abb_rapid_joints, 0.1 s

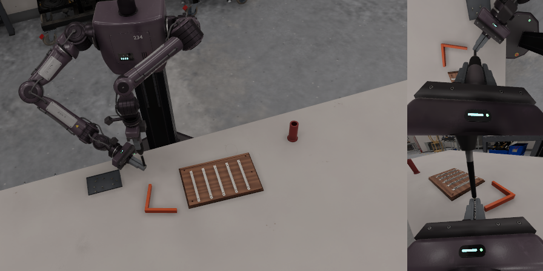R joints 58 46 -115 99 25 4 -121, 476 0 842, 48 83 -28, 86 -50 0, 2. L joints 123 7 -123 94 -59 30 85, 481 9 1002, 0 0 -100, -100 2 0, 32. Torso joints 741. Base. Camera 1642 324 2324, -66 -3 -75, 3 100 -7
T_ROB_R: MoveAbsJ [58.0,46.1,-114.7,99.2,24.9,3.9,-121.4], vmax, fine, tool0;
T_ROB_R: g_MoveTo 1.8;
T_ROB_L: MoveAbsJ [122.8,6.9,-123.5,94.0,-58.9,30.2,84.6], vmax, fine, tool0;
T_ROB_L: g_MoveTo 31.8;
Set_torso [741.0];
Set_base [0.0,0.0,0.0];

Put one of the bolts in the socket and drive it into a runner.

T_ROB_R: g_MoveTo 0.1;
T_ROB_L: MoveAbsJ [120.8,8.1,-120.3,93.3,-62.9,28.8,98.6], vmax, fine, tool0;
T_ROB_L: g_MoveTo 0.0;
